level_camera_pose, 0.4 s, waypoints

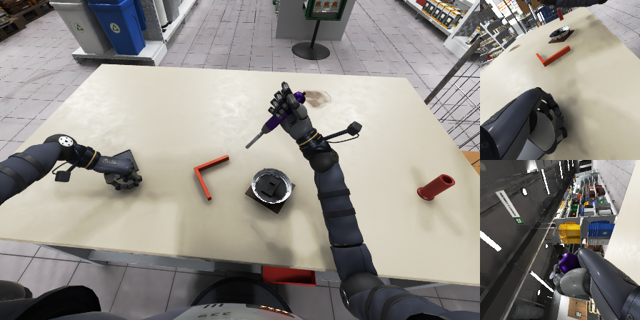R 87 283 424, -70 -71 -3, -9 4 99, 0, tips 34 60 105, 19 36 72, 6 35 71, -9 32 64, -22 31 61. L -373 606 340, 6 98 -21, -95 -1 -32, 0, tips 18 -38 104, 19 -55 106, 7 -43 66, -10 -40 59, -21 -40 53. Base. Camera 1360, 0 80 60, 100 0 0
R522571356430429497491504599000t500500500i500500500m500500500r500500500l500500500 L407652335506598479405499468000t500500500i500500500m500500500r500500500l500500500 B500500500

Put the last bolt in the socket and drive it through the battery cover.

R522571356430429497491505599000t500514491i500508479m500508480r499509489l499511489 L407652335506597479405499469000t500499500m500499499r499498498l500499499
